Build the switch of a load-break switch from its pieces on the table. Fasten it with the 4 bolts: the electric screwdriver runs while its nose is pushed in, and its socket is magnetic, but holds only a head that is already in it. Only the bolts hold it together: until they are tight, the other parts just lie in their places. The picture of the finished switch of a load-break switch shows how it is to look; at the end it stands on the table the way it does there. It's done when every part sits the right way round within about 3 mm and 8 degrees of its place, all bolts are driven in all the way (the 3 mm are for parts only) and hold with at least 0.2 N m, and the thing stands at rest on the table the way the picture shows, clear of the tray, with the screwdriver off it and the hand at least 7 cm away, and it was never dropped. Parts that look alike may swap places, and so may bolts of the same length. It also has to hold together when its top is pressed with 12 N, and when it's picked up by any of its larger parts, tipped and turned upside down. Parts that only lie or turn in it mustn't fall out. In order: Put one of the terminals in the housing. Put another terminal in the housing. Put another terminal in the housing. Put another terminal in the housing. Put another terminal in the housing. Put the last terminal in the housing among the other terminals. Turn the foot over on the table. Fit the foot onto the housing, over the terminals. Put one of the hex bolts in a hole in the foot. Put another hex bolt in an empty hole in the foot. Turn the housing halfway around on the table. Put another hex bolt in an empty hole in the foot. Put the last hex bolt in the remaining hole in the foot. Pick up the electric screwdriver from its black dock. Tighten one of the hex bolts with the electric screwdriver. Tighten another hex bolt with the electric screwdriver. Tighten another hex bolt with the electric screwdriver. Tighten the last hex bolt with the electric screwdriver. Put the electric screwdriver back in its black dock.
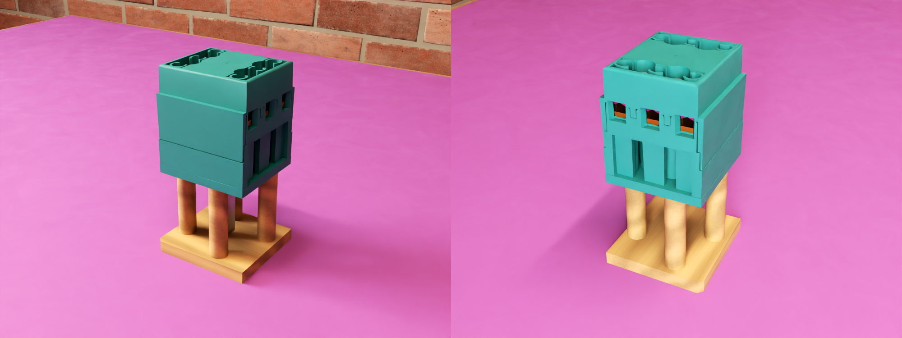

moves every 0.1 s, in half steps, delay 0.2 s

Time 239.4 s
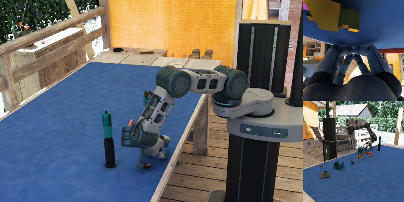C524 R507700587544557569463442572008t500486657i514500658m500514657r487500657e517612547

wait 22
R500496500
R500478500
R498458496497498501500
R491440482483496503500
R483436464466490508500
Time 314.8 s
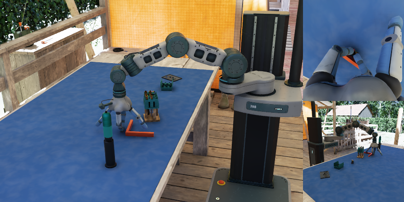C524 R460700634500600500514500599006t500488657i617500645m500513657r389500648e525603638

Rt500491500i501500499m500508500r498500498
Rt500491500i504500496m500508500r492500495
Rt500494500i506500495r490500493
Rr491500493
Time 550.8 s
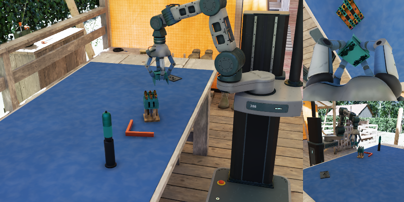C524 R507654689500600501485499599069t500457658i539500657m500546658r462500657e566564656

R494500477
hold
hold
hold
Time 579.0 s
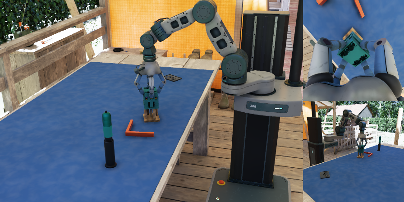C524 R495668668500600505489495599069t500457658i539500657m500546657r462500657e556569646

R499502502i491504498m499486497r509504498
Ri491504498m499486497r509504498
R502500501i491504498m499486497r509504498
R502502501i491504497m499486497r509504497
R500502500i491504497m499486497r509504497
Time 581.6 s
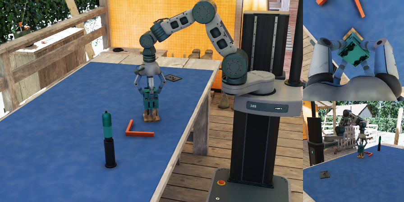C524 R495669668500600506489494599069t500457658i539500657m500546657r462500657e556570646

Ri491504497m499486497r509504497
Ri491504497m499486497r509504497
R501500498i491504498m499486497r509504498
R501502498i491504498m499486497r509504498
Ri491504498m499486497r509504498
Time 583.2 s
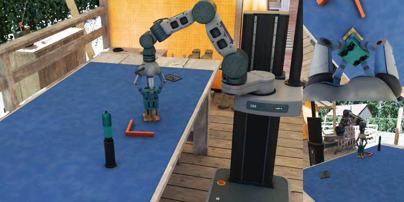C524 R495669668500600505489495599069t500457658i539500657m500546657r462500657e556570646

R499504502493500500500i491504498m499486497r509504498
R501502503494500498500i491504498m499486497r509504498
R502502501496500499500i491504498m499486497r509504498
Ri491504498m499486497r509504498
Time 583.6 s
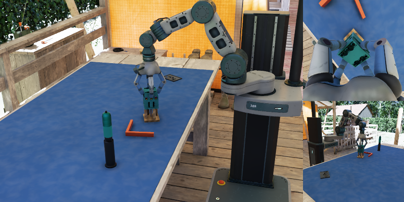C524 R495669668501600501489499599069t500457658i539500657m500546657r462500657e555570648

Ri491504498m499486497r509504498
R500504500i491504498m499486497r509504498
Ri491504498m499486497r509504498
Ri491504498m499486497r509504498
Ri491504497m499486497r509504497
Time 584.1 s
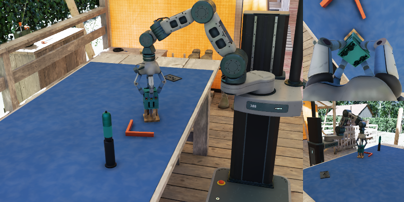C524 R495668668501600500489500599069t500457658i539500657m500546657r462500657e555570649

Ri491504497m499486497r509504497
R500502500500500500500i491504498m499486497r509504498
R499502497504500501500i491504498m499486497r508504498
R499502497509500501500i491504498m499486497r508504498
R501500496i491504498m499486497r509504498
R499500497504500501500i491504498m499486497r509504498
Ri491504498m499486497r509504498
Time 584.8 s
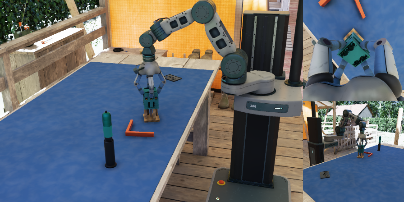C524 R495669668501600503489497599069t500457658i539500657m500546657r462500657e555570647

Ri491504497m499486497r509504497
R502500501i491504497m499486497r509504497
R501502503i491504497m499486497r509504497
Ri491504498m499486497r509504498
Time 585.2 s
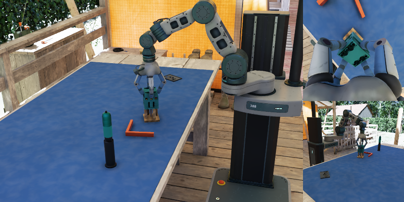C524 R495669667500600505489495599069t500457658i539500657m500546658r462500657e555570646

R498500503i491504498m499486497r509504498
R501500503i491504498m499486497r509504498
R501502503i491504498m499486497r509504498
Ri491504497m499486497r509504497
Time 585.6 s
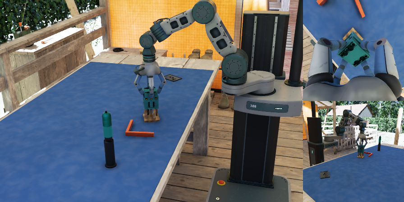C524 R495669668500600505489495599069t500457658i539500657m500546658r462500657e555570646

R498500503i491504497m499486497r509504497
R501500503i491504497m499486497r509504497
R501502503i491504498m499486497r509504498
R499502502i491504498m499486497r509504498
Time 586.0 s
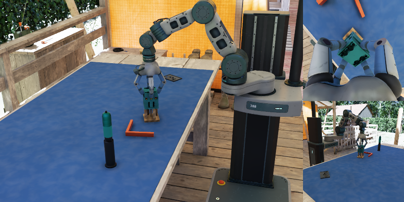C524 R495669668500600505489495599069t500457658i539500657m500546658r462500657e555570647

Ri491504498m499486497r509504498
R501500503i491504498m499486497r509504498
Ri491504498m499486497r509504497
R499502502i491504498m499486497r509504497
R500504500i491504498m499486497r509504497
R500502500i491504498m499486497r509504498
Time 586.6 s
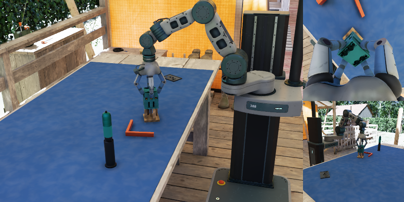C524 R495669668500600505489495599069t500457658i539500657m500546658r462500657e555570647

Ri491504498m499486497r509504498
Ri491504498m499486497r509504498
Ri491504497m499486497r509504497
Ri491504497m499486497r509504497
Ri491504497m499486497r509504497
Ri491504498m499486497r509504498
R499502502500500500500i491504498m499486497r509504498
R499502502496500499500i491504498m499486497r509504498
R499502502493500500500i491504498m499486497r509504497
R501504503493500500500i491504498m499486497r509504497
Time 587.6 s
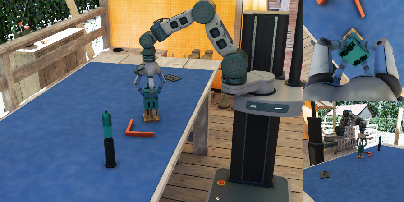C524 R495669668500600504489496599069t500457658i539500657m500546658r462500657e555570647

R501502503496500499500i491504498m499486497r509504497
R501502503496500499500i491504498m499486497r509504498
Ri491504498r509504498
Ri491504498r509504498
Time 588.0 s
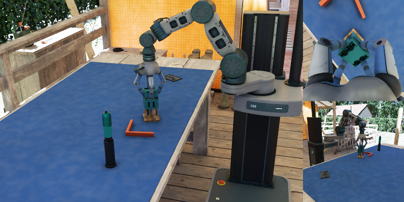C524 R495669668501600500489500599069t500457658i539500657m500546658r462500657e555570649

Ri491504498r509504498
Ri491504498r509504498
Ri491504498r509504498
Ri491504497r509504497
Ri491504497r509504497
Ri491504498r509504497
R500504500503500499500i491504498r509504498
R499504497504500501500i491504498r509504498
R499504497506500499500i491504498r509504498
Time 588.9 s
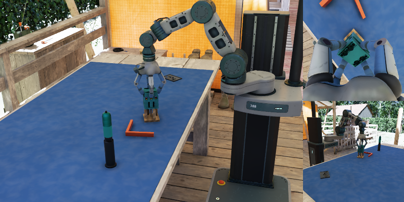C524 R495669668501600499489501599069t500457658i539500657m500546658r462500657e555570649

R499504497504500501500i491504498r509504498
Ri491504498r509504497
R501506498i491504498r509504497
Ri491504498r509504497
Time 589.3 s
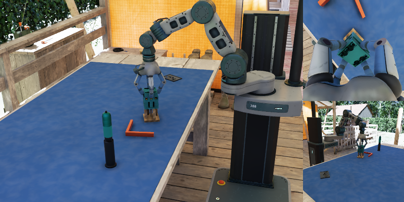C524 R495669668501600502489498599069t500457658i539500657m500546658r462500657e555570648

R500504500i491504498r509504498
Ri491504498r509504498
Ri491504498r509504498
Ri491504498r509504498
Ri491504498r509504498
Ri491504498r509504498
Ri491504498r509504498
Ri491504498r509504498
Ri491504498r509504498
Ri491504497r509504497
Ri491504498r509504497
Ri491504498r509504497
Ri491504498r509504498
Ri491504498r509504498
Ri491504498r509504498
Ri491504498r509504498
Ri491504498r509504498
Ri491504498r509504498
Ri491504498r509504498
Ri491504498r509504498
Ri491504497r509504497
Ri491504498r509504497
Ri491504498r509504497
Ri491504498r509504498
Ri491504498r509504498
Ri491504498r509504498
Ri491504498r509504498
Ri491504498r509504498
Ri491504498r509504498
Ri491504498r509504498
Ri491504497r509504497
Ri491504497r509504497
Ri491504498r509504497
Ri491504498r509504498
Ri491504498r509504498
Ri491504498r509504498
Ri491504498r509504498
Ri491504498r509504498
Ri491504498r509504498
Ri491504498r509504497
Ri491504498r509504497
Ri491504498r509504497
Ri491504498r509504498
Ri491504498r509504498
Ri491504498r509504498
Ri491504498r509504498
Ri491504498r509504498
Ri491504498r509504498
Ri491504498r509504498
Ri491504498r509504497
Ri491504498r509504497
R500502500498500499500t500509498i490504497m499485497r510504497
R500498500i489504497r510504497
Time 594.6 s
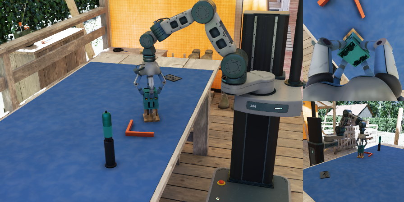C524 R495669668500600502489498599069t500457658i539500657m500546658r462500657e555570648

R500496500497504501500i489504497r510504497
R501496498499510502500i489504497m499484496r510504497
R502498501500518500500i489504497r510504497
R500500500500526500500i489504497r510504497
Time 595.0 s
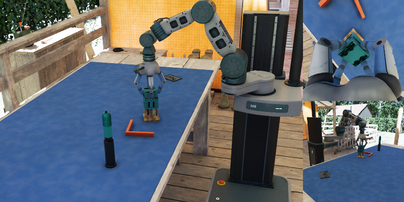C524 R495669668500600501491499600069t500457658i539500657m500546658r462500657e555570648

R500500500500532500500i489504497r510504497
R498498499500534500500i489504497r510504497
R498498499500534500500i491504497m499485496r509504497
R498498499500534500500i492504498m499485496r508504498
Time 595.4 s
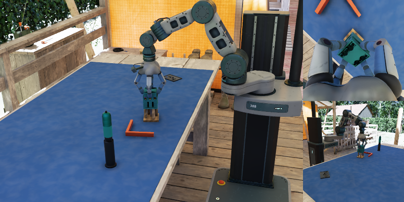C524 R495669668500600501510499599066t500458657i538500657m500544657r463500656e555570648

R500498500500534500500t500507498i493504498r508504498
R500500500500534500500t500509498i491500498m500489497
R500500500500534500500
R500500500500536500500
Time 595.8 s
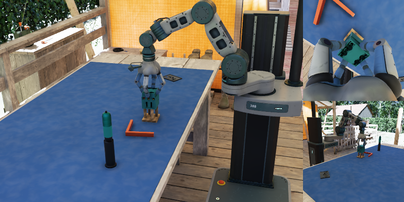C524 R494668668500600501534499594063t500459657i536500656m500541657r465500656e555570648

R500500500500532500500
R500502500500524500500
R500504500500516500500
R500506500m500488497
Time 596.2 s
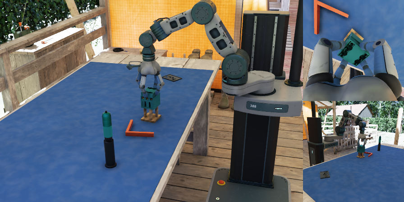C524 R494668668501600500554499584063t500459657i536500656m500542657r464500656e555571647

hold
R500506500
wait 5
Rt500508498i493500498m500490498
R500504500t500504499i497500499m500495499r503500499
R499502497t500499500i501500500m500501500r499500500
R499500497t500497500i503500500m500503500r497500500
Rt500495500i504500500m500504500r496500500
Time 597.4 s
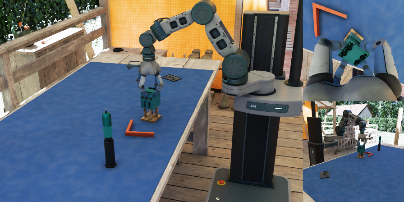C524 R494668668501600500558499582064t500459657i536500656m500542657r464500656e555571647

Rt500487500i516500500m500513500r484500500
Rt500484500i519500501m500519500r481500501
Rt500489500m500520500
Rm500506500
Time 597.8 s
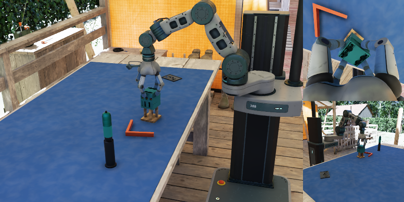C524 R494668668501600500558499581081t500450658i545500657m500550657r455500657e555571647

Rm500498500
R500498500m500495500
R500480500
R502460501m500498500
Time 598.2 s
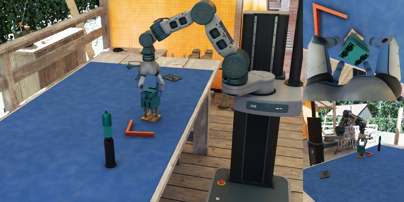C524 R494668668501600500558499581099t500442657i557500658m500560657r443500657e555571647

R512446503
R523444506
R527450506
R524462504
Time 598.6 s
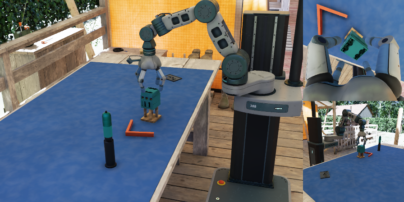C524 R496660668500600501558499581096t500442657i557500658m500558657r443500657e558569646

R515478503
hold
hold
hold
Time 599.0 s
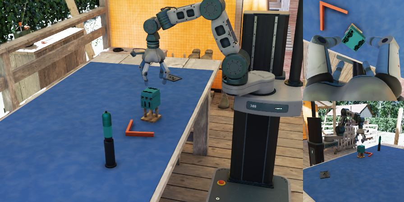C524 R500653669500600500558500581096t500442657i557500658m500558657r443500657e564566645

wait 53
Ri502500500m500501500r498500500
Rt500493502i511500501m500507502r486500501
Rt500482503i537500498m500519503r462500498
Rt500473501i556500487m500529501r449500490
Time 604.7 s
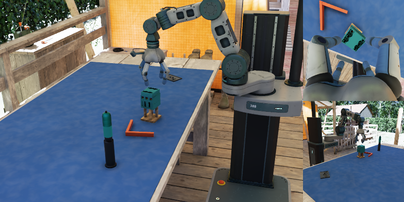C524 R500653669501600500558499581096t500442657i557500658m500558657r443500657e564566645

Rt500475498i549500484m500528498r455500486
Rt500482497m500519497r471500486
Ri514500491r484500490
Ri508500494r490500492
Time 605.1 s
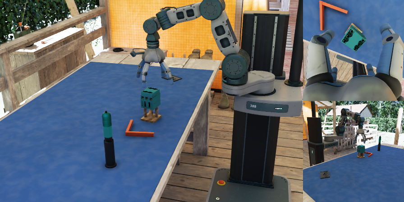C524 R500653669501600500558499581149t500416659i607500650m500584660r396500652e564566645

Ri507500494r492500494
Ri504500496
B496500500
B486500500
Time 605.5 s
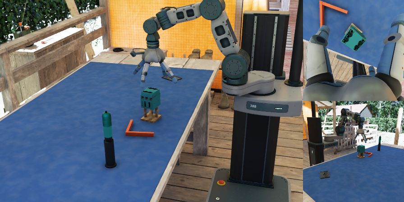C524 R500653669501600500558499581160t500407657i622500640m500593657r379500640e564566645

B474500500
B464500499
R501500506 B455500499
B447500499
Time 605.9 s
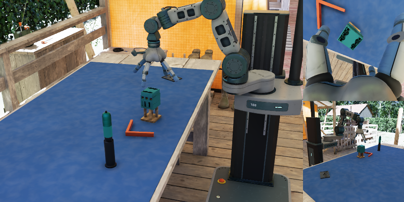C524 R501653674501600501558499581160t500407657i624500638m500593657r376500638e566566651

B440500499
R502498501 B436500499
B434500500
R499500497 B434500500
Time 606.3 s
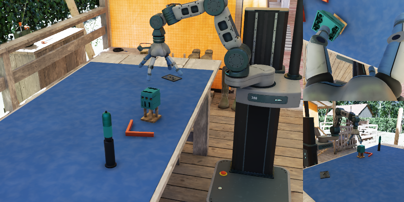C524 R508654696501600501558499581160t500407657i624500638m500593657r376500638e572566672

B437500499
B441500499
R500500500 B448500500
R500500500 B456500500
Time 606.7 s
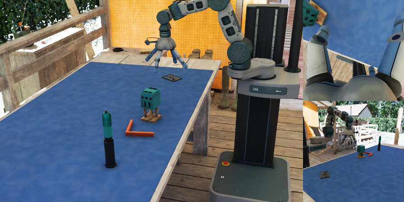C524 R516653724501600500559499581160t500407657i624500638m500593657r376500638e580566700

R499500497 B465500500
B476500500
B488500500
hold
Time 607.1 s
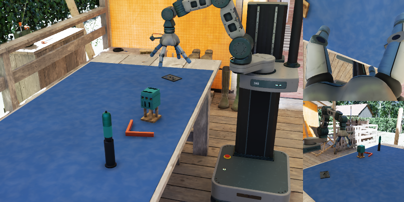C524 R522653743501600500559500581160t500407657i624500638m500593657r376500638e586566719

R499500497
hold
hold
hold
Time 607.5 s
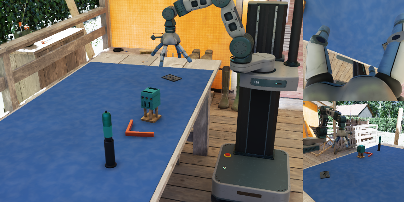C524 R523653745501600500559499581160t500407657i624500638m500593657r376500638e587566721

hold
hold
hold
hold
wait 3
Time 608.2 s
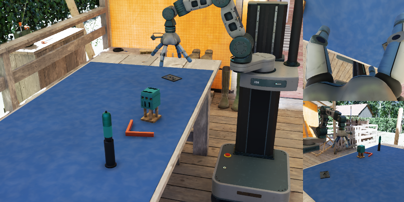C524 R523653745501600500559499581160t500407657i624500638m500593657r376500638e587566721

R503504507t500511500m500489500
R504510522t500513500m500488500
R507520543t500512500m500489500
R511532566t500511500m500489500
R515542582t500512500m500489500
R519548593t500512500m500489500
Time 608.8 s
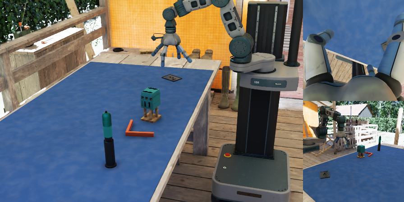C524 R524655750501600500559499581144t500419658i624500638m500582658r376500638e586566723

R521548598t500511500m500489500
R524546601t500512500m500489500
R522544599t500512500m500489500
R518544594t500512500m500489500
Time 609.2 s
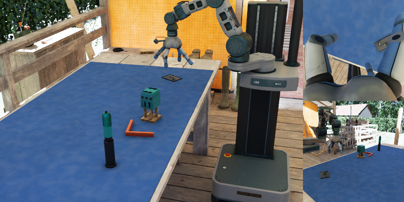C524 R527665768501600500558499581117t500433658i624500638m500570658r376500638e582569734

R518546592t500512500m500489500
R518546594t500512494m500488500
R520546596t500512484m500488498
R518546594501500503500t500512476m500488489
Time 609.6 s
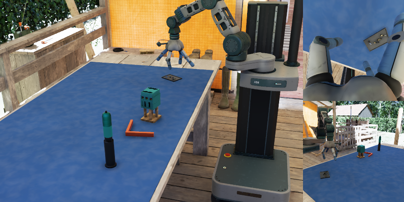C524 R531674788501600500558499581089t500448658i624500638m500557658r376500638e578573747

R517544586t500512477m500488480
R516536573t500511485m500487472
R512528557t500510493m500488479
R509520537t500510498m500489488
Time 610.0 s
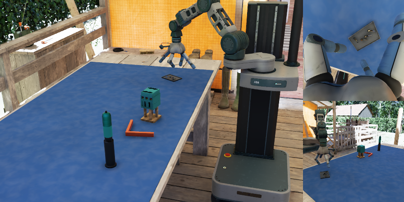C524 R535684807500600500558500581057t500465634i624500638m500542649r376500638e575580762

R503514521t500513499m500490495
R502506508t500508500m500489498
Rt500505500m500487499
Rt500501499i499500501m500497498
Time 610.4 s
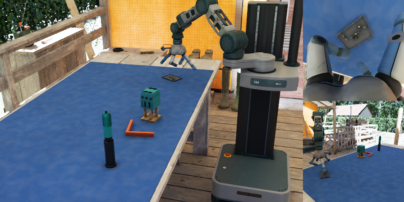C524 R537689816500600500558500581030t500479628i624500638m500528628r376500638e575583769

Rt500506496i497500503m500493494r503500502
Rt500510492i495500505m500489489r506500505
Rt500511491i493500506m500486487r507500506
Rt500506495i493500505m500490493r507500505
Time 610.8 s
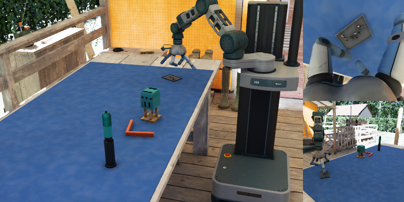C524 R537689816500600500558500581015t500485626i623500639m500519626r376500639e575583770

Rt500493507i504500496m500505508r495500496
Ri507500494m500507511
hold
hold
